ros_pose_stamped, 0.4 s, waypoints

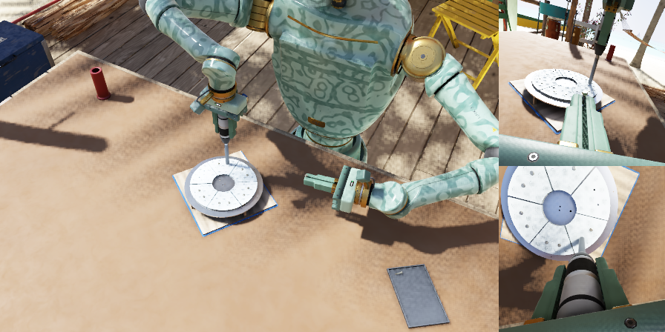R 463 -144 171, 0 1 -100, 1 -100 -1, 33. L 464 108 120, 15 -99 -7, -99 -15 0, 2. Base. Camera 1157 340 976, -57 -34 -75, -51 86 0
right_pose: {position: {x: 0.4631, y: -0.1438, z: 0.1712}, orientation: {x: -1.000, y: -0.005, z: -0.001, w: 0.005}}
right_gripper: {position: 0.0326}
left_pose: {position: {x: 0.4641, y: 0.1084, z: 0.1200}, orientation: {x: 0.557, y: -0.476, z: 0.516, w: 0.444}}
left_gripper: {position: 0.0024}
base: {forward: 0.0000, left: 0.0000, turn_left: 0.000}

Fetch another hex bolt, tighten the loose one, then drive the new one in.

right_pose: {position: {x: 0.4637, y: -0.1437, z: 0.1660}, orientation: {x: -1.000, y: -0.004, z: 0.000, w: 0.004}}
right_gripper: {position: 0.0226}
left_pose: {position: {x: 0.4645, y: 0.1083, z: 0.1197}, orientation: {x: 0.557, y: -0.476, z: 0.515, w: 0.444}}
left_gripper: {position: 0.0054}
